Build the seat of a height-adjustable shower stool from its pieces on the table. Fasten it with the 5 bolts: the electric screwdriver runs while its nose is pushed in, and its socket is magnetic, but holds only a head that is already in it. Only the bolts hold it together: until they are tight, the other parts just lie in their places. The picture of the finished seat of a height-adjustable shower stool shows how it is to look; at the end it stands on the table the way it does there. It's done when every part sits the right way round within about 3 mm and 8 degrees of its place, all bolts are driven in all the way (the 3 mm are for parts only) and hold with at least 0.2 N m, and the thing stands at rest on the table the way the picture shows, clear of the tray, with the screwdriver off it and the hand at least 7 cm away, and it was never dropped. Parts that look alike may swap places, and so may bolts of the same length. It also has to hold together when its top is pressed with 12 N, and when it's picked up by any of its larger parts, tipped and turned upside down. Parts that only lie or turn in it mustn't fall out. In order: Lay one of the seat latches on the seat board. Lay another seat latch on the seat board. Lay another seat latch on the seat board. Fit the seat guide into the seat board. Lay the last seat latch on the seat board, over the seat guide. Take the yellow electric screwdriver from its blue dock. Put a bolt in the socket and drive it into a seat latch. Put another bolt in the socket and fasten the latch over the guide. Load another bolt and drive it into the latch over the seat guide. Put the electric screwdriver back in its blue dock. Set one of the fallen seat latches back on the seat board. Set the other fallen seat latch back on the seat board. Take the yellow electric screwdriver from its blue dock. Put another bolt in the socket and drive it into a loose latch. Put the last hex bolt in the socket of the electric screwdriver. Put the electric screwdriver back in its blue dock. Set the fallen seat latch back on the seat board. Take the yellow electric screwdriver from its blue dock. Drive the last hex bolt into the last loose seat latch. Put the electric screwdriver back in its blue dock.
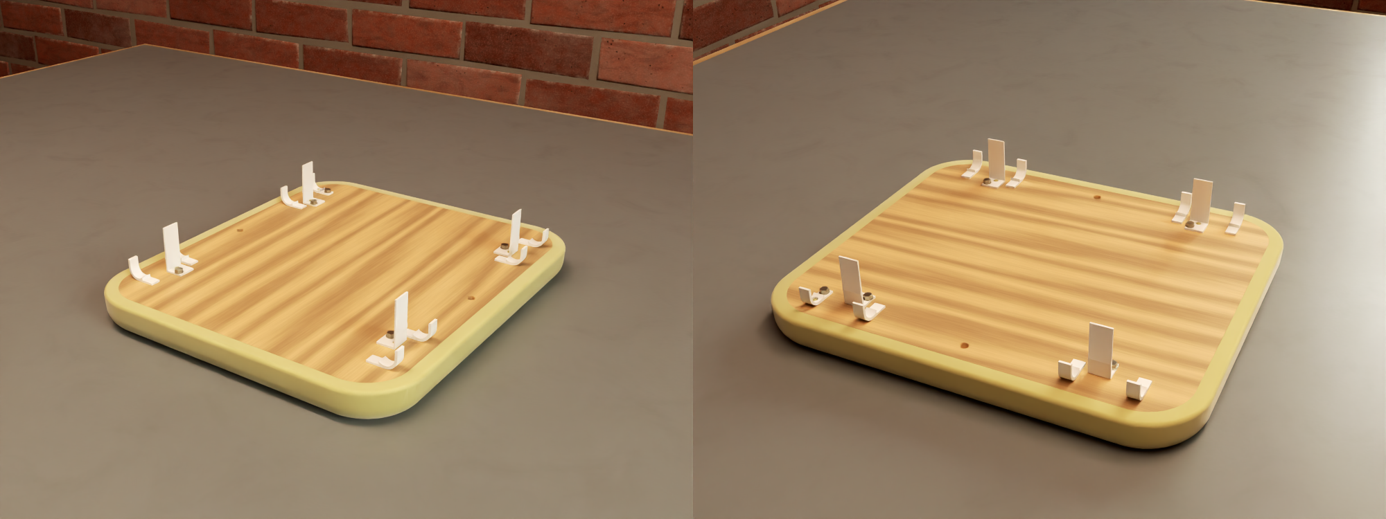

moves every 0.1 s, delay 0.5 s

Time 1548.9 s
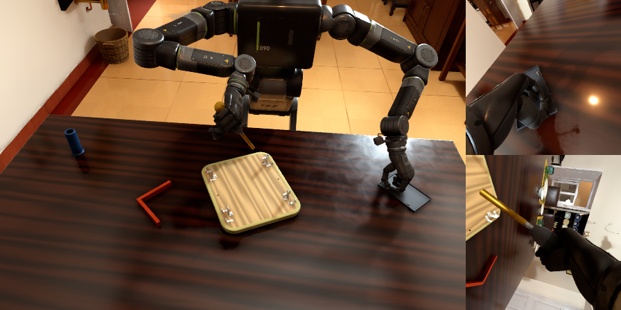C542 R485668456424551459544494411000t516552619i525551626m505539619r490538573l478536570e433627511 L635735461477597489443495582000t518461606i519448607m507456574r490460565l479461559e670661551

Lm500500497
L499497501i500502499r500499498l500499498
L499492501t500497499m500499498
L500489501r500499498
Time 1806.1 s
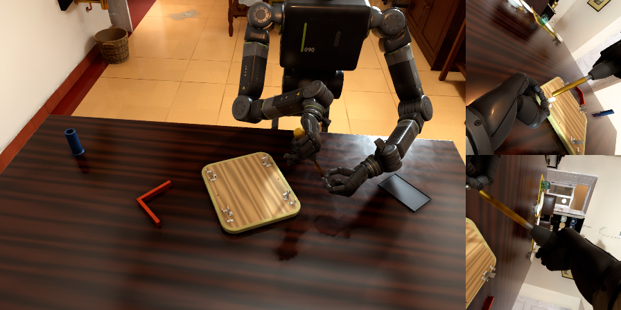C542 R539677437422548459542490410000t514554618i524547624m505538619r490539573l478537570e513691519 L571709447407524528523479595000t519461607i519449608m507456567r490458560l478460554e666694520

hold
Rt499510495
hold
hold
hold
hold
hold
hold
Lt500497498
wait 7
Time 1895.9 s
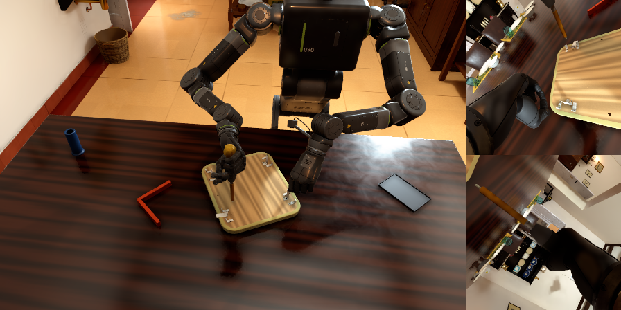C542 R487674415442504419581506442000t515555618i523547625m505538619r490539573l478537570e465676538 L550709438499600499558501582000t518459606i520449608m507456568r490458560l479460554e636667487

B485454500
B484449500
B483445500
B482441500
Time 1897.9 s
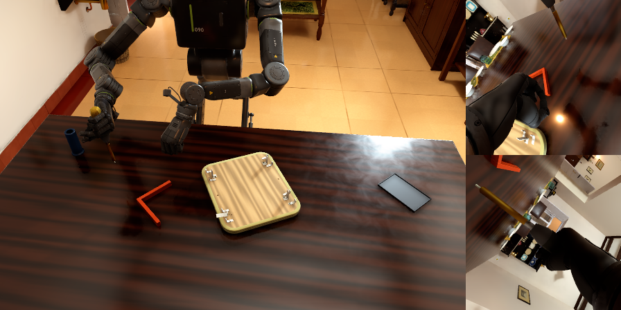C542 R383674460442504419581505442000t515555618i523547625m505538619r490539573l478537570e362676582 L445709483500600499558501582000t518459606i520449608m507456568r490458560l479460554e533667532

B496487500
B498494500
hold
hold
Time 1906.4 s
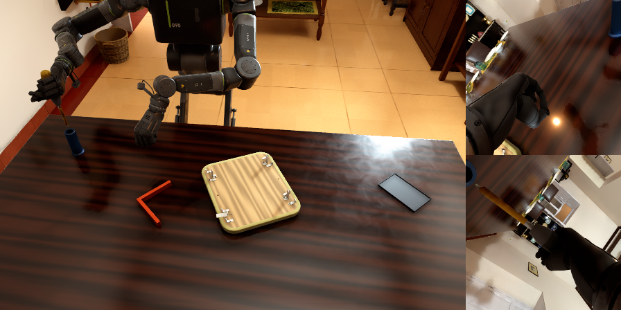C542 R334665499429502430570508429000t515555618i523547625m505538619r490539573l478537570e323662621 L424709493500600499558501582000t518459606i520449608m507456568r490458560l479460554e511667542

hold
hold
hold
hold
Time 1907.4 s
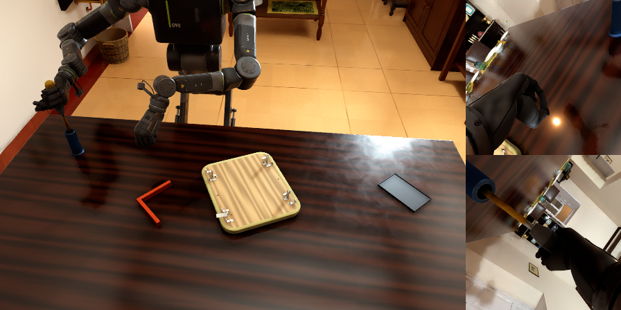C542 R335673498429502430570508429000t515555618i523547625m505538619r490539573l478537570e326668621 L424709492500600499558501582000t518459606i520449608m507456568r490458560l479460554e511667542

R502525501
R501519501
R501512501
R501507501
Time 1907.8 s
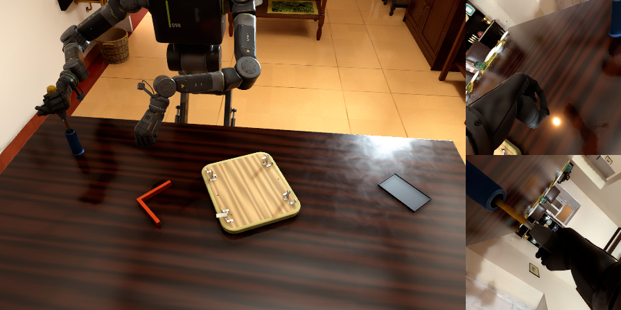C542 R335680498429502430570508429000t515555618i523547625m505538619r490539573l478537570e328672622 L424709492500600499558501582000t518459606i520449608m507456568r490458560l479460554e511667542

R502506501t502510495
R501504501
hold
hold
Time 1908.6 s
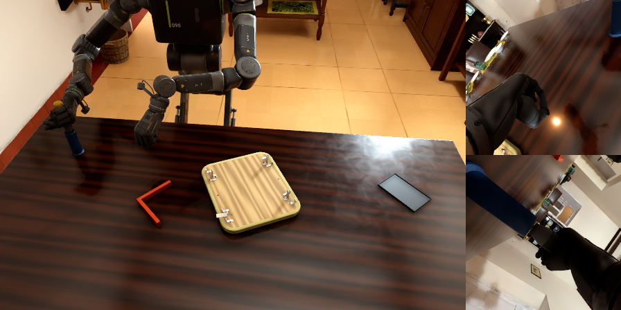C542 R335694498429502430570508429000t515555618i523547625m505538619r490539573l478537570e336682624 L424709492500600499558501582000t518459606i520449608m507456568r490458560l479460554e511667542

R502499501
hold
R501499501
hold
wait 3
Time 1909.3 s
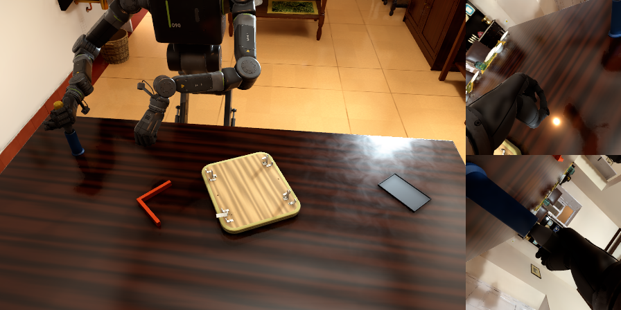C542 R335694498429502430570508429000t515555618i523547625m505538619r490539573l478537570e336682624 L424709492500600499558501582000t518459606i520449608m507456568r490458560l479460554e511667542

hold
hold
hold
R501499501
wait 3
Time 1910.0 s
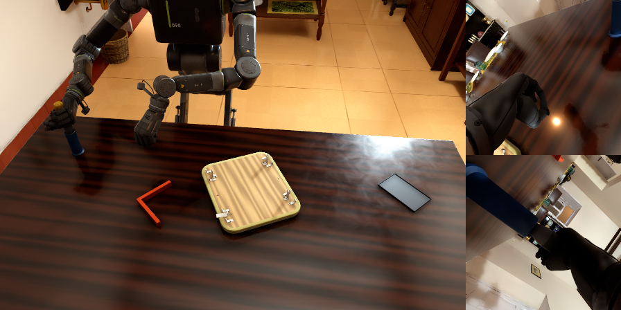C542 R335694498429502430570508429000t515555618i523547625m505538619r490539573l478537570e336682624 L424709492500600499558501582000t518459606i520449608m507456568r490458560l479460554e511667542

hold
hold
hold
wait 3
R501499501
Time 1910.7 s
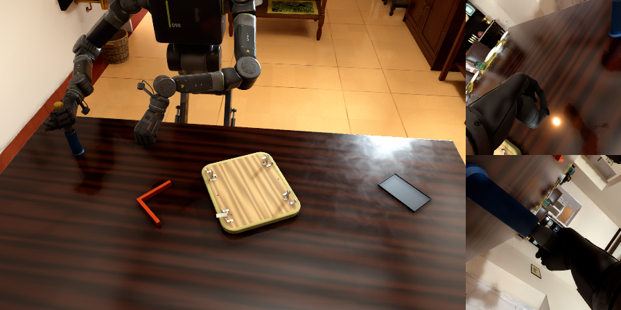C542 R335695498429502430570508429000t515555618i523547625m505538619r490539573l478537570e336683624 L424709492500600499558501582000t518459606i520449608m507456568r490458560l479460554e511667542

hold
R501500501
hold
hold
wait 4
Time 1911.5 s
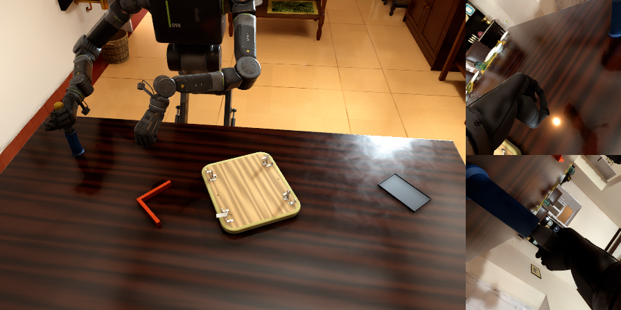C542 R335695498429502430570508429000t515555618i523547625m505538619r490539573l478537570e336683624 L424709492500600499558501582000t518459606i520449608m507456568r490458560l479460554e511667542

hold
hold
R501499500
hold
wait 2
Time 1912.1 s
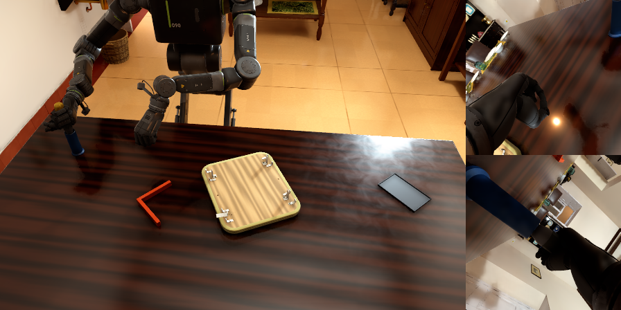C542 R335695498429502430570508429000t515555618i523547625m505538619r490539573l478537570e336683624 L424709492500600499558501582000t518459606i520449608m507456568r490458560l479460554e511667542

R501499501
hold
hold
hold
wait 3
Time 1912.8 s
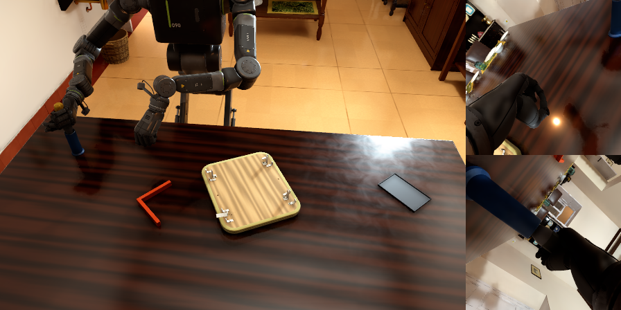C542 R335696498429502430570508429000t515555618i523547625m505538619r490539573l478537570e336683624 L424709493500600499558501582000t518459606i520449608m507456568r490458560l479460554e511667542

Rt502511494
hold
hold
hold
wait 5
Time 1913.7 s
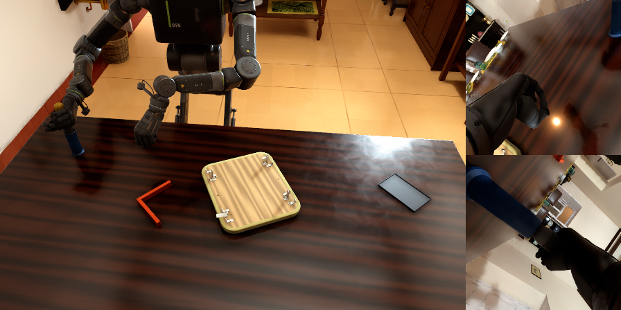C542 R335696498429502430570508429000t515555618i523547625m505538619r490539573l478537570e336683624 L424709493500600499558501582000t518459606i520449608m507456568r490458560l479460554e511667542

hold
hold
hold
hold
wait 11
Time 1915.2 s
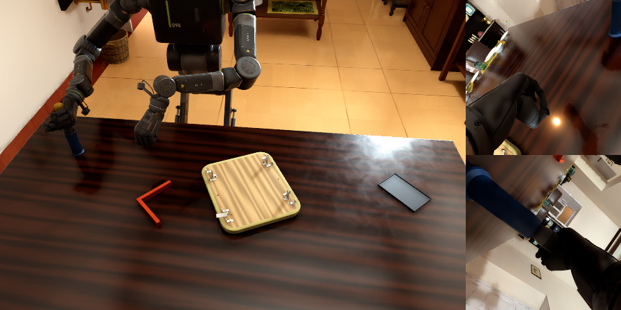C542 R335696498429502430570508429000t515555618i523547625m505538619r490539573l478537570e336683624 L424709493500600499558501582000t518459606i520449608m507456568r490458560l479460554e511667542

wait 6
R501499501
hold
R501500502
hold
R501499501
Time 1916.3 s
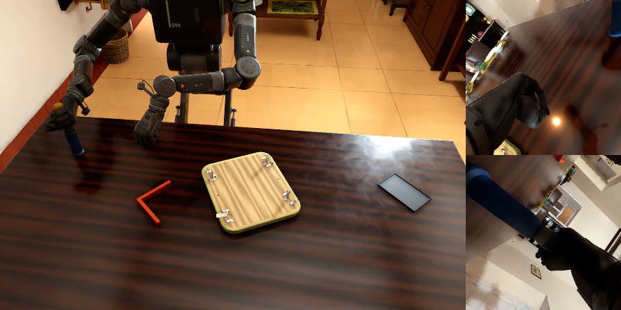C542 R335696498429502430570508429000t515555618i523547625m505538619r490539573l478537570e336683624 L424709493500600499558501582000t518459606i520449608m507456568r490458560l479460554e511667542

hold
hold
hold
hold
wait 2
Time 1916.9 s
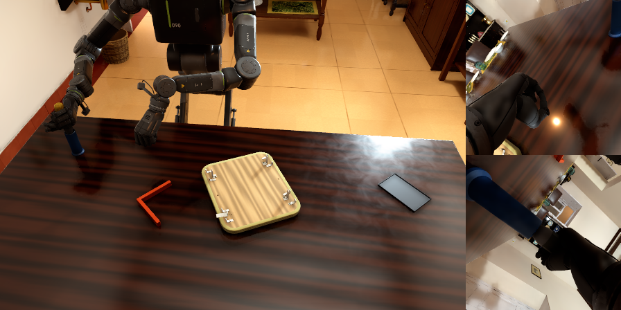C542 R335696498429502430570508429000t515555618i523547625m505538619r490539573l478537570e337683625 L424709493500600499558501582000t518459606i520449608m507456568r490458560l479460554e511667542

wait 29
R501499501499500501500i497491497r500500496l501502492
Rt501506498i499496499m500501501l501501492
Rt500489505i502514504m500512506r500500503l501502494
Rt498466510i502537504m501538511r499505525l502500511
Rt497443507i500550500m500559508r496538547l498520533
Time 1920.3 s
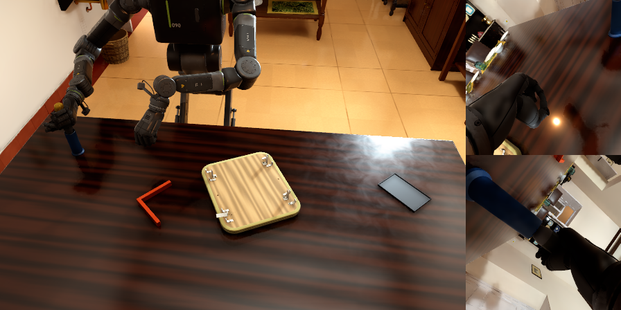C542 R335696498429502430570508429000t515555618i523547625m505538619r490539573l478537570e336683625 L424709493500600499558501582000t518459606i520449608m507456568r490458560l479460554e511667542

Rt496445501i497540496m499556503r496562541l494554534
Rt500468496i496520496m499529497r498552519l492561517
Rt502484496i496510497m499512497r502530501l496539499
Rt502493498m500506499r501513498l501515495
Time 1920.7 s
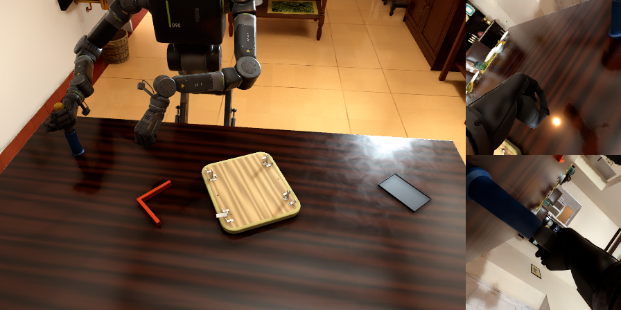C542 R335696499429501430570508429000t515554619i525551626m505539619r490539574l478537571e337684625 L424709493500600499558501582000t518459606i520449608m507456568r490458560l479460554e511667542

Ri499503499l501507496
hold
R504498503
R513498512l501500500
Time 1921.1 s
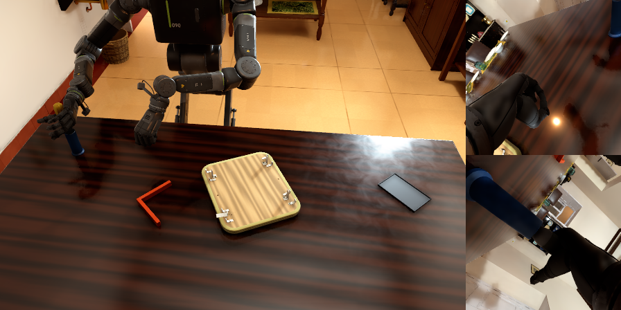C542 R335696499429501430570508429090t513495625i523599626m504601627r486594623l472587609e337684625 L424709493500600499558501582000t518459606i520449608m507456568r490458560l479460554e511667542

R523497521l500499501
R529496527
R530495529l500501500
R529496530
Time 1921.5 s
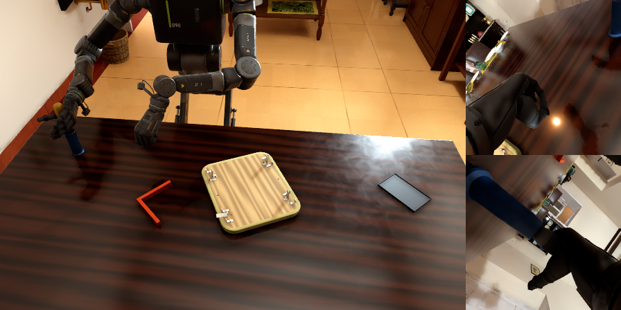C542 R335696499429501430570508429096t515488623i521606624m504606626r487606622l472603603e337684625 L424709493500600499558501582000t518459606i520449608m507456568r490458560l479460554e511667542

R528497527
R523497521
R516497515
R508498507
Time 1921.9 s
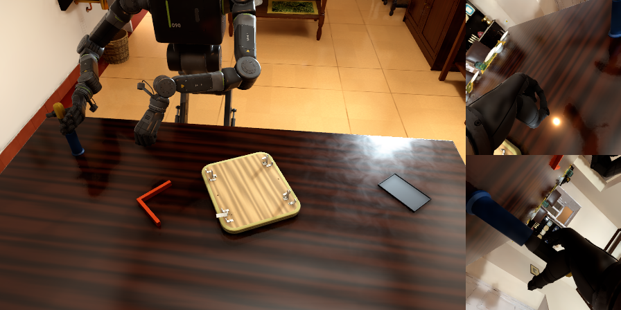C542 R342696506429501430570508429096t515488623i521606624m504607626r487607621l472603603e338685631 L424709493500600499558501582000t518459606i520449608m507456568r490458560l479460554e511667542

R503499502
hold
hold
hold
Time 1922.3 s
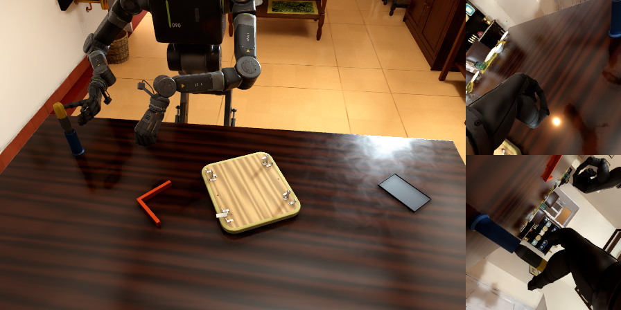C542 R353694517429501430570508429096t515488623i521606624m504607626r487607621l473603603e342687639 L424709493500600499558501582000t518459606i520449608m507456568r490458560l479460554e511667542

hold
hold
hold
hold
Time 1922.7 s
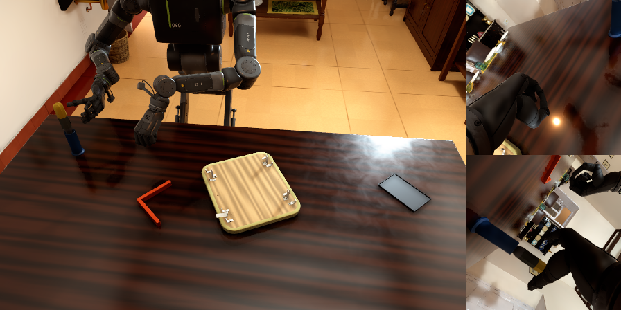C542 R355694519429501430570508429096t515488623i521606624m504607626r487607621l473603603e342688640 L424709493500600499558501582000t518459606i520449608m507456568r490458560l479460554e511667542

hold
hold
hold
hold
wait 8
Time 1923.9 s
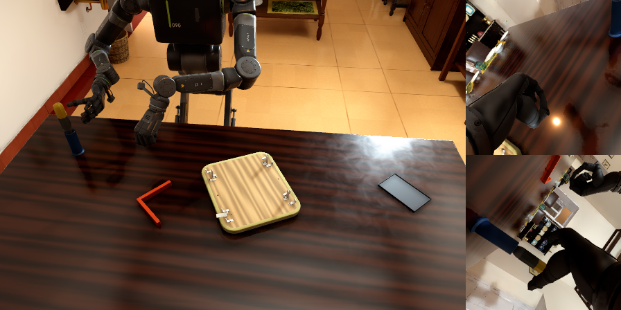C542 R355694519429501430570508429096t515488623i521606624m504607626r487607621l472603603e342688640 L424709493500600499558501582000t518459606i520449608m507456568r490458560l479460554e511667542

hold
hold
hold
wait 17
Rm500498500
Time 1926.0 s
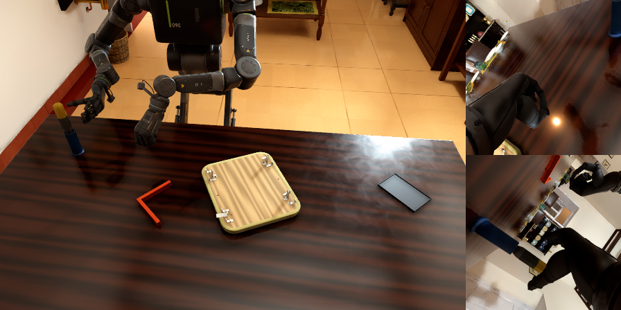C542 R355694519429501430570508429096t515488623i521606624m504607626r487607621l472603603e342688640 L424709493500600499558501582000t518459606i520449608m507456568r490458560l479460554e511667542

Ri498500500m499481498r500490502l500499501
Ri496500500m500451483r501458495l502477506
Ri495500499m502444459r502437467l505447496
Rm502464454r503450449l506441468
Rm502487470r501479458l504465452
hold
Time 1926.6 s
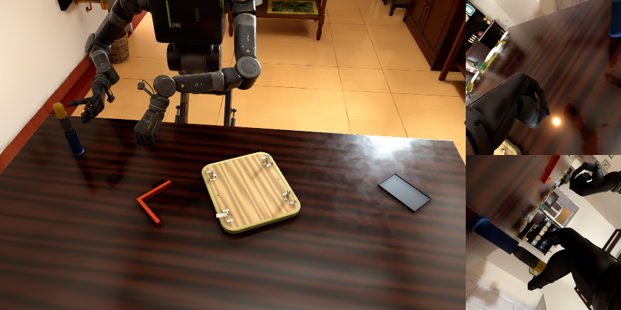C542 R355694519429501430570508429096t515488623i521606624m504604626r487606622l473603603e342688640 L424709493500600499558501582000t518459606i520449608m507456568r490458560l479460554e511667542

Rm500499496r500500495l500501488
Rr501500498l501500498
Rr501500498l501500498
Rr500500498
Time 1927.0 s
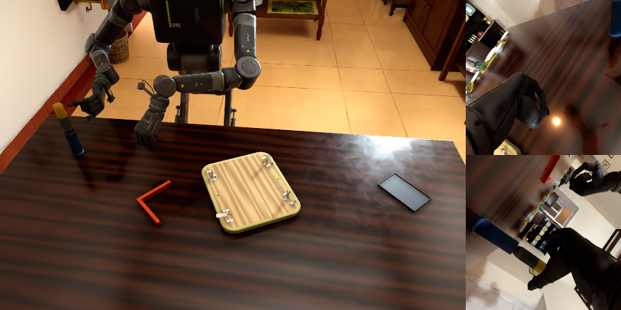C542 R355694519429501430570508429072t515488623i516605623m506545581r490540580l478540585e342688640 L424709493500600499558501582000t518459606i520449608m507456568r490458560l479460554e511667542

Rr500500498
hold
Rr500501499 B503505500
Rr500501499 B509514500
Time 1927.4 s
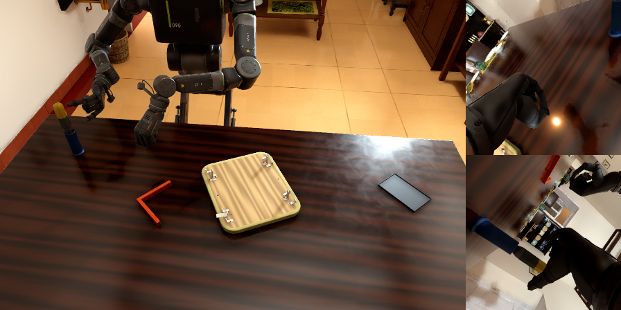C542 R355694519429501430570508429071t515488623i516605623m506543574r490539570l479538562e342688640 L424709493500600499558501582000t518459606i520449608m507456568r490458560l479460554e511667542

B516524500
Rr500501499 B522533500
B527541499
B531548499
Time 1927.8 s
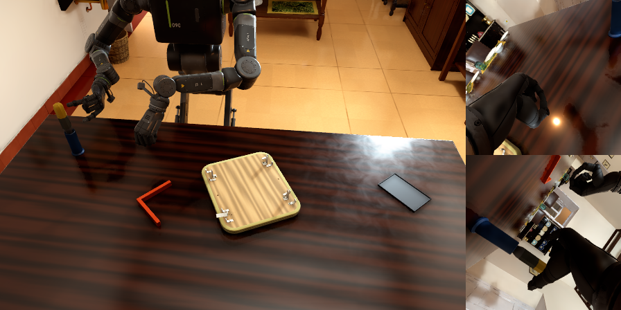C542 R355694519429501430570508429071t515488623i516605623m506543574r490539568l479539560e342688640 L424709493500600499558501582000t518459606i520449608m507456568r490458560l479460554e511667542

B533552500
B535555500
B536554499
B536554499
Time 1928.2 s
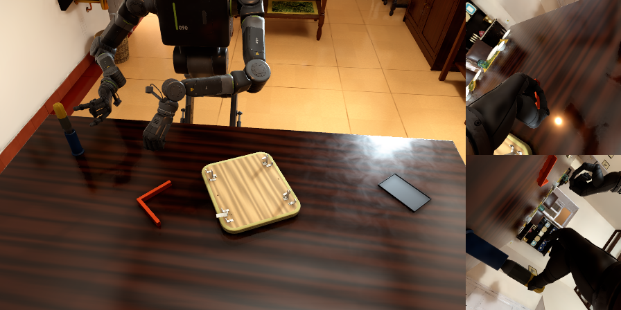C542 R366694510429501430570507429071t515488623i516605623m506543574r490540567l479539560e351688633 L434709484500600499558501582000t518459606i520449608m507456568r490458560l479460554e520668535

B533551500
B530546500
B526540499
B520531499
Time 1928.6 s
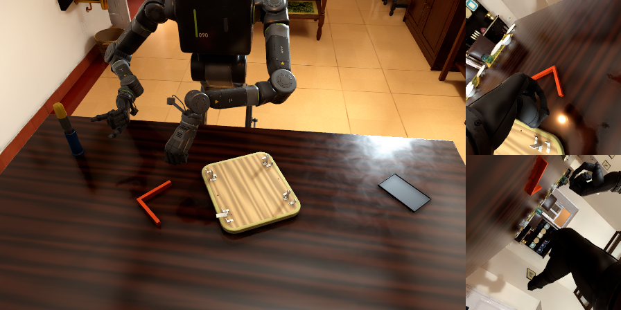C542 R387694493428501430570508429071t515488623i516605623m506543574r490540566l479539560e371688617 L455709467500600499558501581000t518459606i520449608m507456568r490458560l479460554e540668519

B514522500
B508512500
hold
hold
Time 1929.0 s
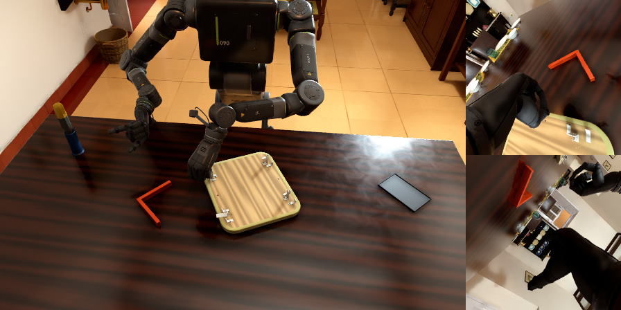C542 R407694477428501430570508429071t515488623i516605623m506543574r490540566l479539560e392688600 L475709450499600499558501581000t518459606i520449608m507456568r490458560l479460554e560667502

hold
hold
hold
hold
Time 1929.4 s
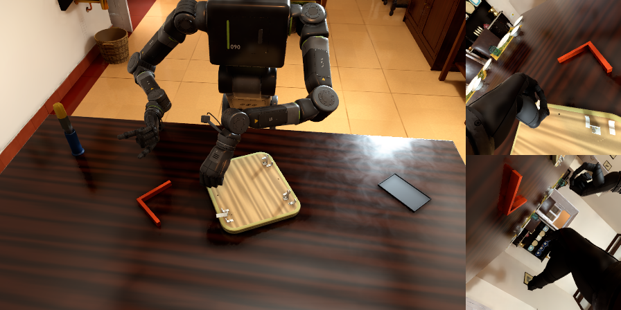C542 R414694471428501430569508428071t515488623i516605623m506543574r490540566l479539560e401688593 L483709444499600499558501581000t518459606i520449608m507456568r490458560l479460554e569667494

hold
hold
hold
hold
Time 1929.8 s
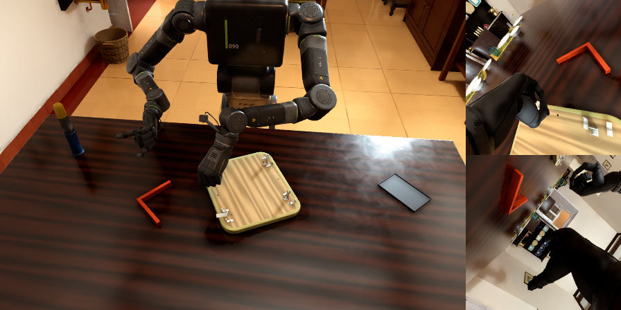C542 R413694472428501430570508429071t515488623i516605623m506543574r490540566l479539560e401688593 L481709445500600499558501581000t518459606i520449608m507456568r490458560l479460554e569667494

hold
hold
hold
hold
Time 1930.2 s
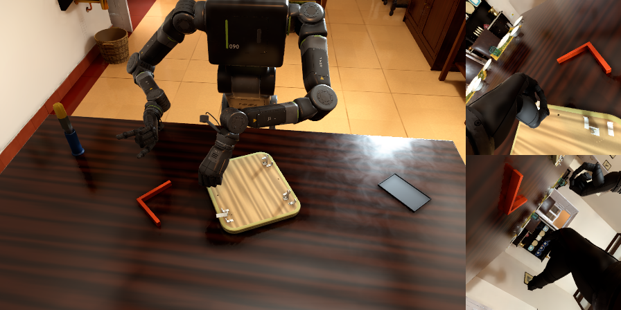C542 R413694471428501430570508429071t515488623i516605623m506543574r490540566l479539560e401688593 L482709445500600499558501581000t518459606i520449608m507456568r490458560l479460554e569667494

hold
L502500498499502500500t500496498i501505497l500500501
L505501493497506500500t501491494i502509493l500499500
L508503487494511499500t501491495i501509494
L512505483492515499500t500496497i500503496m499501502r500501502l500500502
L512506482492516499500t500502500i500496499m499499503r500502503l501502503
L512506481492517499500t500505501i499493500m500499504r500501505l500502503
L510506481492517499500i499494501m500500502r500501503l500501503
